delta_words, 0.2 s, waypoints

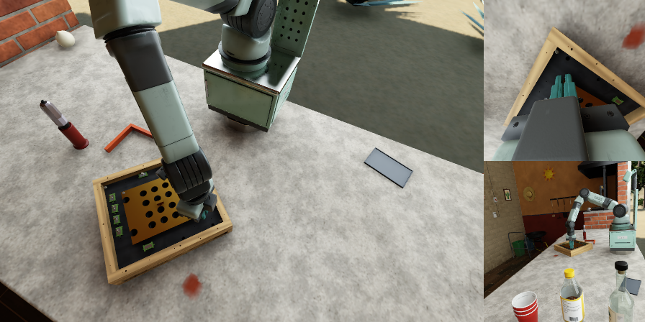R -72 573 203, 3 100 -1, -32 0 -95, 6. Camera 644, 5 84 54, 100 -6 0

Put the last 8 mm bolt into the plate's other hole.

R left 2 down 2 away 2 close 6
